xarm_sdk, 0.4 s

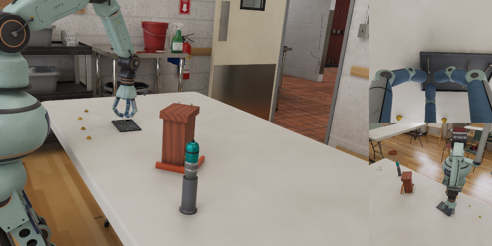R 482 219 28, -5 1 -100, -56 -83 2, 15, tips 0 -15 133, 13 8 133, -13 8 133. Base. Camera -101 -1245 494, 50 81 -29, 86 -51 6
arm.set_servo_cartesian([481.7, 219.2, 27.5, 178.6, 2.8, -34.3])
arm.set_gripper_position(87)
arm.move_thumb(0.0, -15.4, 132.7)
arm.move_index(12.9, 7.7, 132.7)
arm.move_middle(-13.4, 7.5, 132.8)
base.move(0.0, 0.0, 0.0)

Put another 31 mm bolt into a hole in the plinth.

arm.set_servo_cartesian([480.3, 219.8, 20.7, 181.3, 1.3, -34.2])
arm.set_gripper_position(88)
arm.move_thumb(0.0, -14.7, 132.8)
arm.move_index(13.1, 7.8, 132.9)
arm.move_middle(-13.6, 7.6, 132.9)
base.move(0.0, -0.2, 0.0)
